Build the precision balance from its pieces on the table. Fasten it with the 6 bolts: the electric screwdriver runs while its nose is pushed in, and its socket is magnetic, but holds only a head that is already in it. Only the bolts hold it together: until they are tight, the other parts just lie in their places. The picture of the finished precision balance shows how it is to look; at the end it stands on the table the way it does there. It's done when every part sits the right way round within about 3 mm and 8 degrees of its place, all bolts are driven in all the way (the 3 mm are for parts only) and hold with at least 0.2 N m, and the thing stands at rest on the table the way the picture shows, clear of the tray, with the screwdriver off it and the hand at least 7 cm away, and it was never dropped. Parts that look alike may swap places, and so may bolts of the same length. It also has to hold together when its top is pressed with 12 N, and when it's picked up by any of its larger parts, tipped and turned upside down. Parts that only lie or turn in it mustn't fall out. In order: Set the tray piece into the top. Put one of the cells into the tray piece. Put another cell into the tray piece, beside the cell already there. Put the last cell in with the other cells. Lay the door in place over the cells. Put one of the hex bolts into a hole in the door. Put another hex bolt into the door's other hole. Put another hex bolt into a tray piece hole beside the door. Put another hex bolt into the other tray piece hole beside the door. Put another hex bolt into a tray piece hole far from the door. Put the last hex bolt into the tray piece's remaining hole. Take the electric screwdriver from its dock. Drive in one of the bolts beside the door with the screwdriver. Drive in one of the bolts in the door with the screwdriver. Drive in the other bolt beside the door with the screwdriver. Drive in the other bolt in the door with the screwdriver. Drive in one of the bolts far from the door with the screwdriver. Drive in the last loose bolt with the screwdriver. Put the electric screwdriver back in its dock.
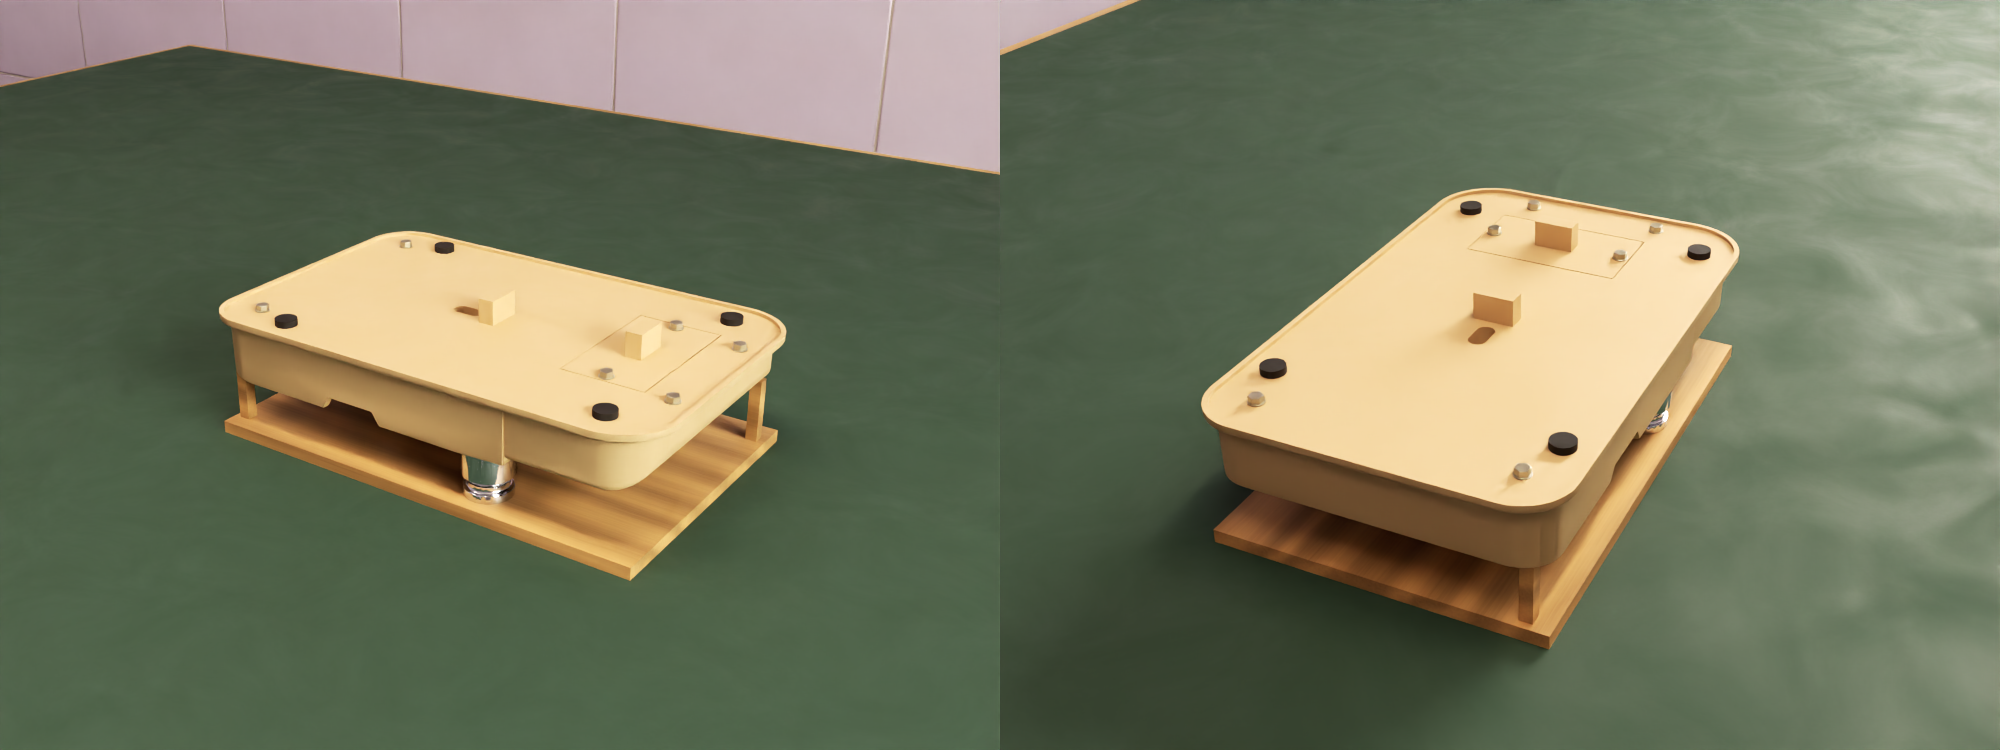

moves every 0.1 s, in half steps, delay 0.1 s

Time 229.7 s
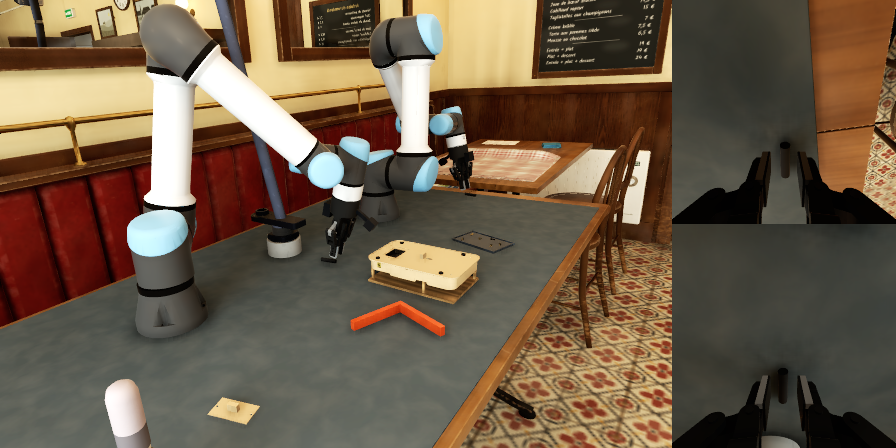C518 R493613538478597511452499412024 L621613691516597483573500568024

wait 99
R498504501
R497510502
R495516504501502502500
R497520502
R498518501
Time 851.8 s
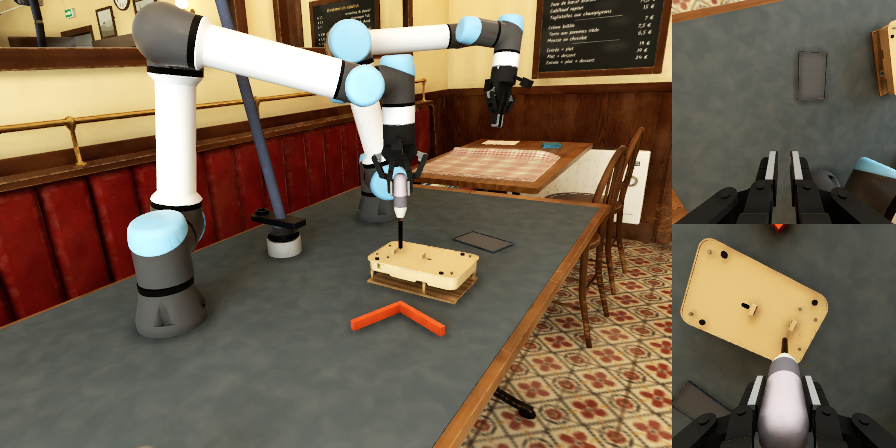C518 R535568520500600501402500519033 L621542606484597480421475444011

hold
R499510498
hold
hold
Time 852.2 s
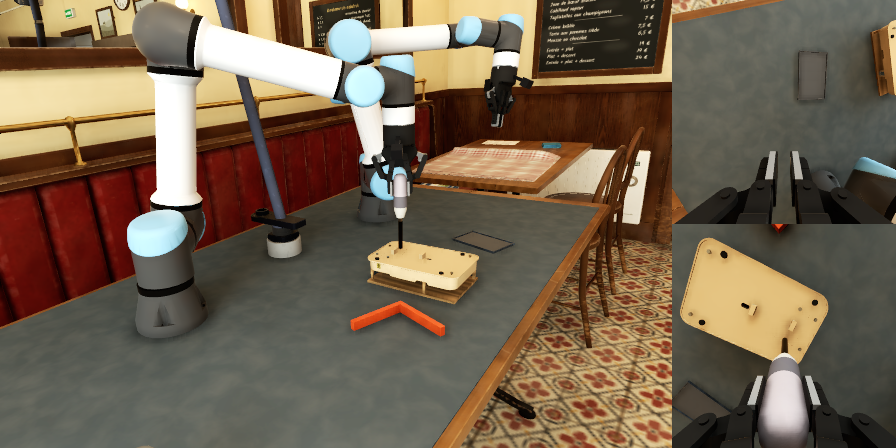C518 R535569520500600501402500519033 L621542606484597480421475444011

hold
R500510500
hold
hold
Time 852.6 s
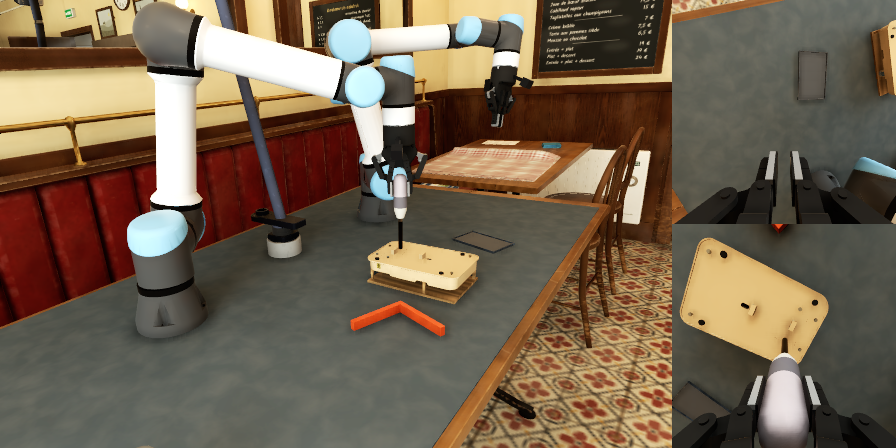C518 R535569520500600500402500519033 L621542606484597480421475444011

hold
R500510497
hold
hold
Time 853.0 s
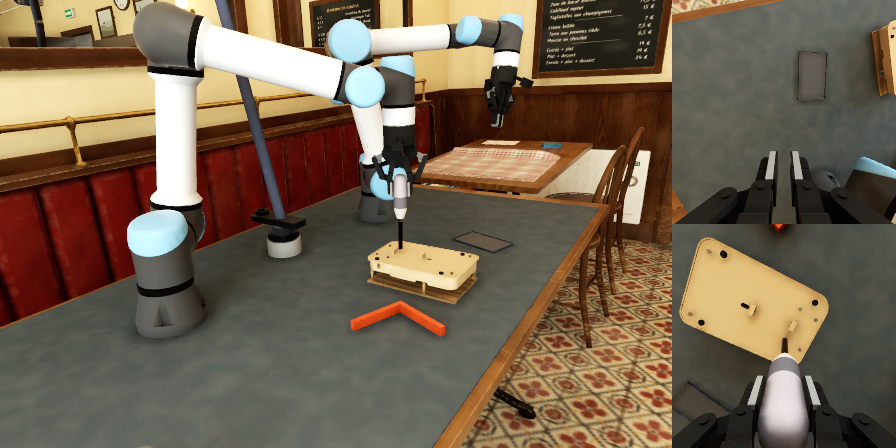C518 R535569520500600501402500519033 L621542606484597480421475444011

hold
R499510498
hold
hold
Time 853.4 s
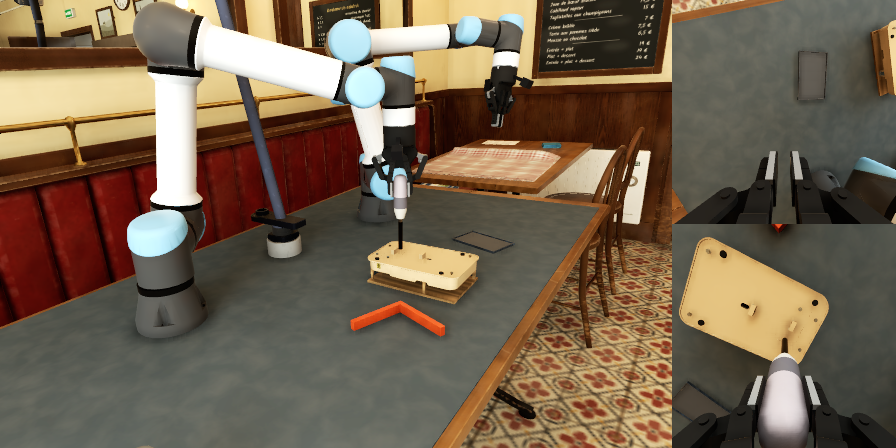C518 R535569520500600501402500519033 L621542606484597480421475444011

hold
hold
hold
R500510500
hold
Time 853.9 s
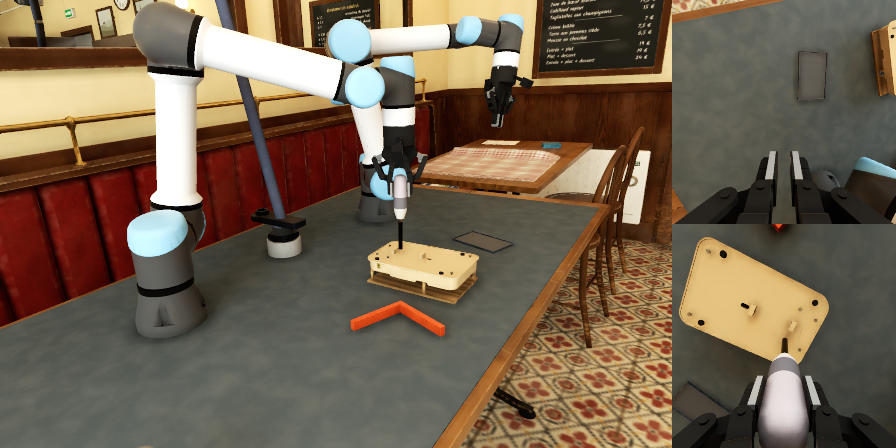C518 R535569520500600501402500519033 L621542606484597480421475444011

hold
R499510498500500500500
hold
hold
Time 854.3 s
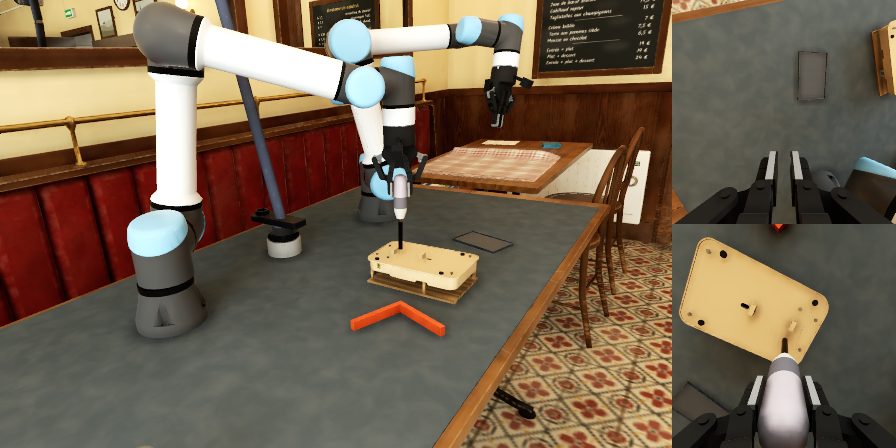C518 R535569520500600501402500519033 L621542606484597480421475444011

hold
hold
hold
hold
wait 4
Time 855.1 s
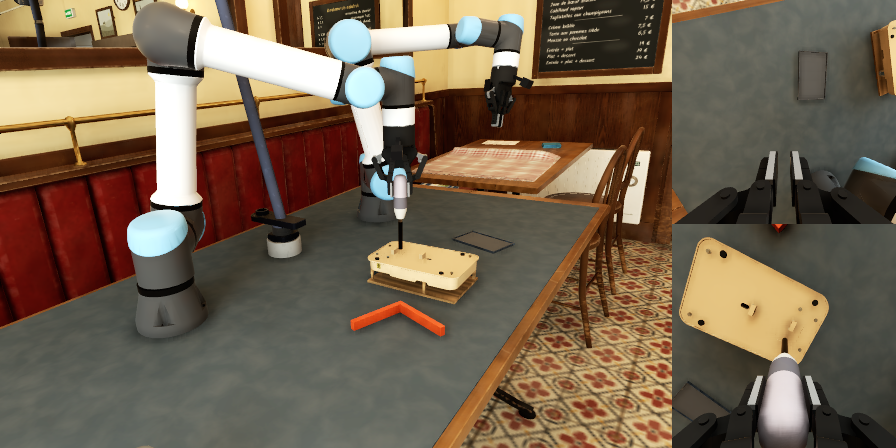C518 R535569520500600501402500519033 L621542606484597480421475444011

hold
hold
hold
hold
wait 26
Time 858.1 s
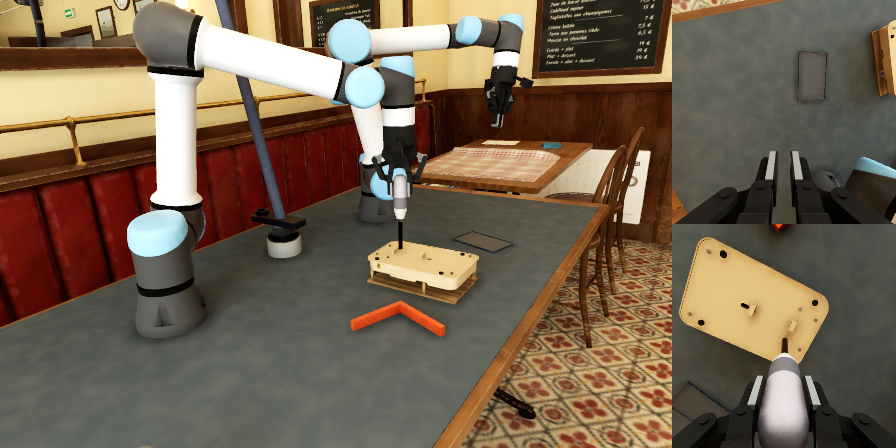C518 R535569520500600501402500519033 L621542606484597480421475444011

hold
hold
hold
hold
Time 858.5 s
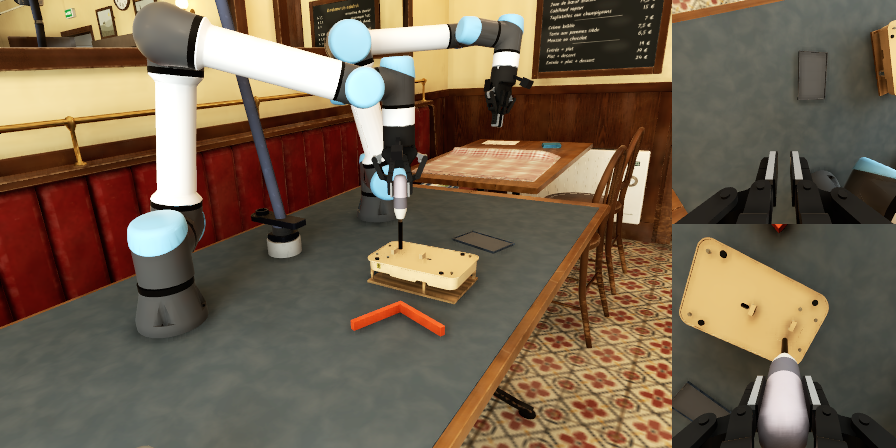C518 R535569520500600501402500519033 L621542606484597480421475444011

hold
hold
hold
hold
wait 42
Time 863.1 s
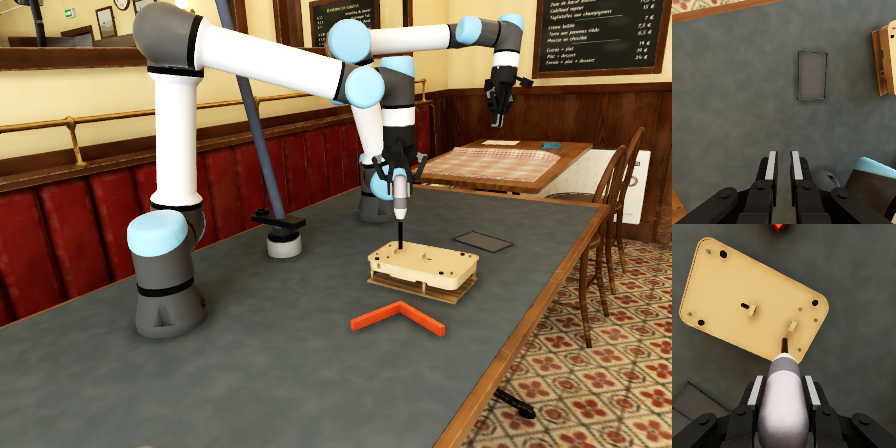C518 R535569520500600501402500519033 L621542606484597480421475444011

hold
hold
hold
hold
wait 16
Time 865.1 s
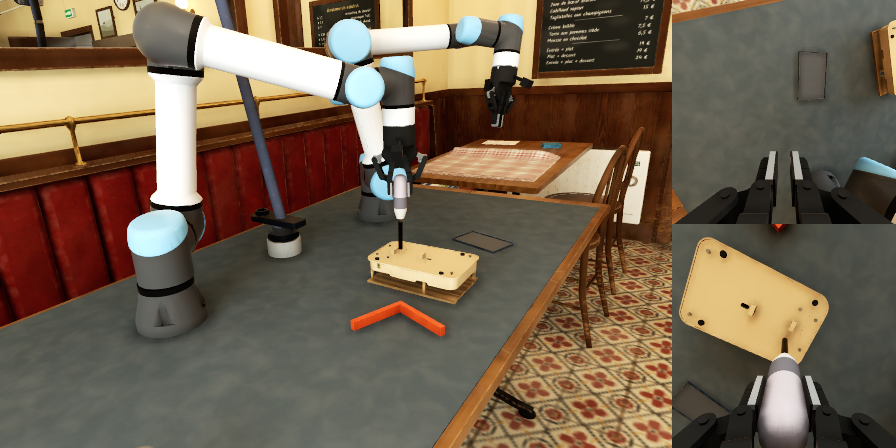C518 R535569520500600501402500519033 L621542606484597480421475444011

hold
hold
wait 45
R503504498500500503500
R509498495502500506500
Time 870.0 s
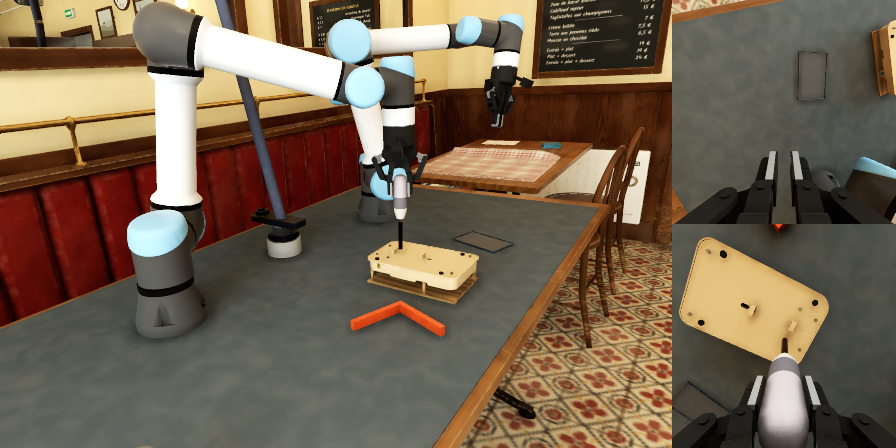C518 R535569520500600501402500519033 L621542606484597480421475444011

R515498491507500512500
R525504486508500517500
R531506484510500520500
R534508482512500521500
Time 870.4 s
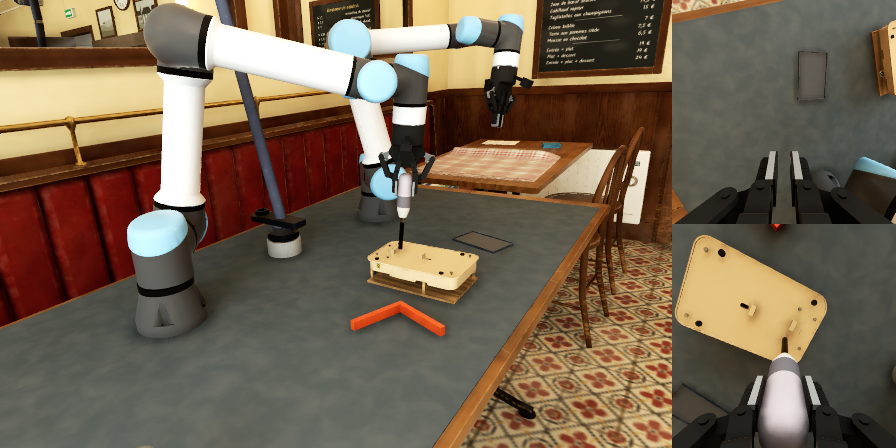C518 R538568518491599505402490519033 L621542606484597480421475444011

R533508480512500521500
R532510483512500521500
R531510484510500520500
R529512485509500518500
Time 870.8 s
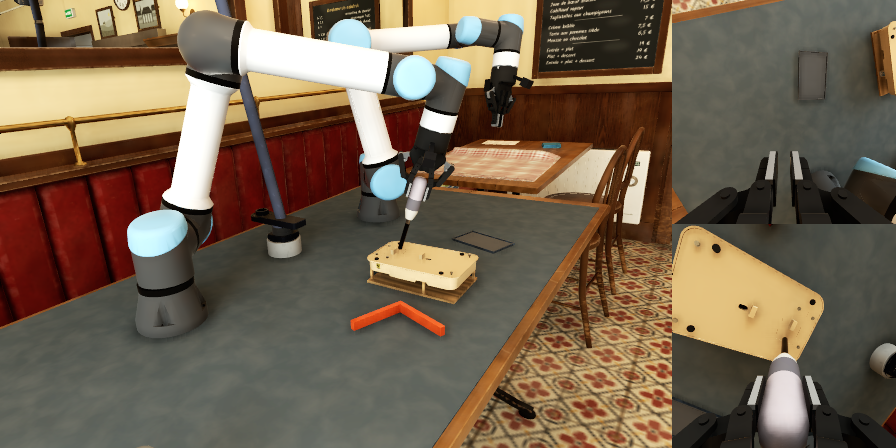C518 R545570514473595515406470517033 L621542606484597480421475444011

R521508488508502514500
R514506492505500509500
R508500497
R503496498501500502500
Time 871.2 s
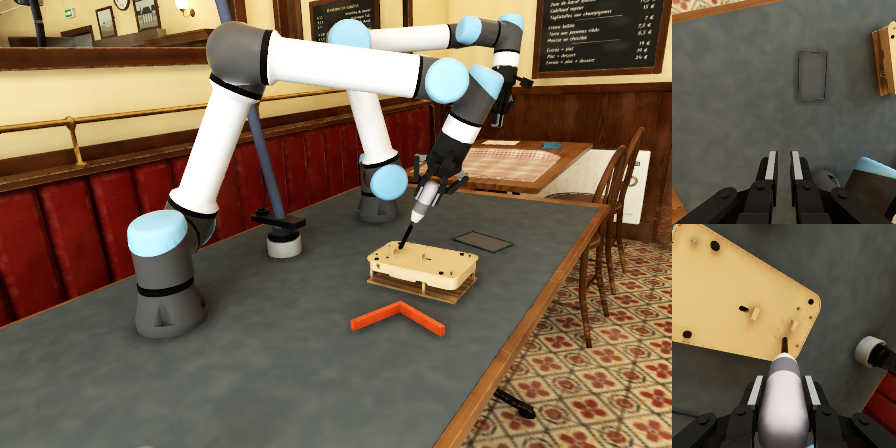C518 R549572512461590521410458515033 L621542606484597480421475444011

R502490499
R504486499
R504478499499500498500
R500472500496500495500
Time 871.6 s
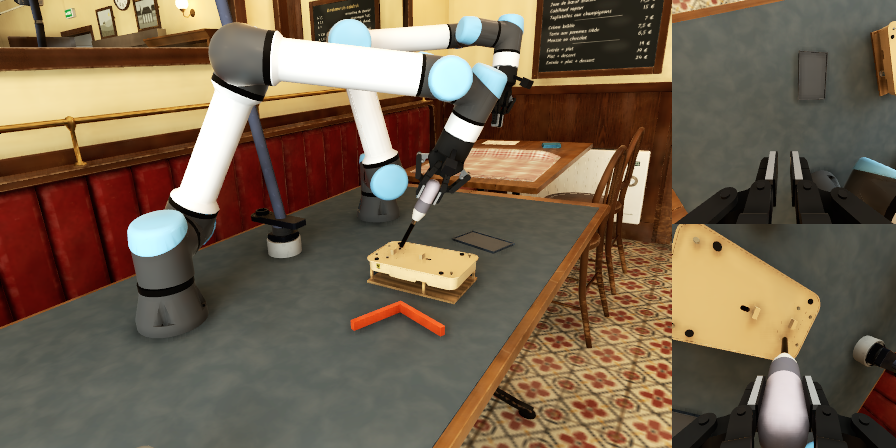C518 R550570511461590521411458515033 L621542606484597480421475444011

R502476499497500492500
R509484495497500492500
R523490487494500489500
R542490475491500482500
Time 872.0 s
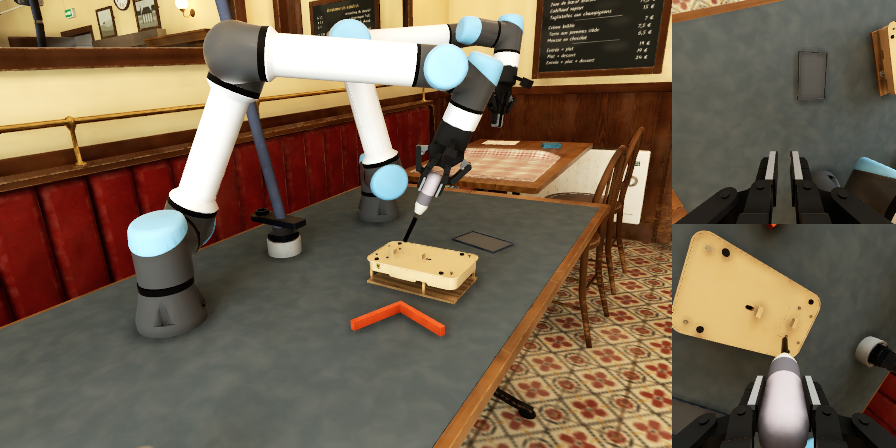C518 R551566511465592519409462516033 L621542606484597480421475444011

R557488463486500473500
R570486456482500466500
R568484457482500466500
R559488462485500471500
